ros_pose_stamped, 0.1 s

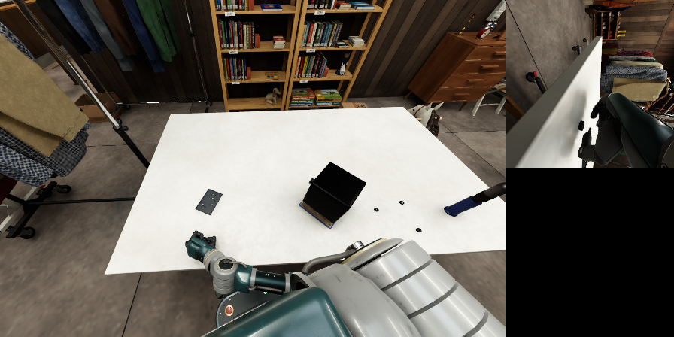R 378 78 17, 76 -23 -61, 35 94 7, 17, tips 17 24 107, 17 69 108, 6 44 74, -10 40 66, -21 39 59. Base. Head -22 52. Camera 120 -30 713, 57 -23 -79, -38 -93 0
pose: {position: {x: 0.3779, y: 0.0782, z: 0.0166}, orientation: {x: 0.173, y: 0.881, z: -0.046, w: 0.438}}
gripper: {position: 0.0170}
thumb: {thumb_x: 0.0171, thumb_y: 0.0244, thumb_z: 0.1066}
index: {index_x: 0.0175, index_y: 0.0692, index_z: 0.1082}
middle: {middle_x: 0.0061, middle_y: 0.0436, middle_z: 0.0740}
ring: {ring_x: -0.0095, ring_y: 0.0402, ring_z: 0.0659}
little: {little_x: -0.0214, little_y: 0.0394, little_z: 0.0595}
base: {forward: 0.0000, left: 0.0000, turn_left: 0.000}
head: {pan: -0.386, tilt: 0.909}

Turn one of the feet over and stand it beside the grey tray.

pose: {position: {x: 0.3765, y: 0.0771, z: 0.0076}, orientation: {x: 0.173, y: 0.881, z: -0.046, w: 0.438}}
gripper: {position: 0.0171}
thumb: {thumb_x: 0.0171, thumb_y: 0.0242, thumb_z: 0.1066}
index: {index_x: 0.0175, index_y: 0.0693, index_z: 0.1082}
middle: {middle_x: 0.0061, middle_y: 0.0436, middle_z: 0.0741}
ring: {ring_x: -0.0095, ring_y: 0.0403, ring_z: 0.0653}
little: {little_x: -0.0214, little_y: 0.0394, little_z: 0.0596}
head: {pan: -0.388, tilt: 0.909}
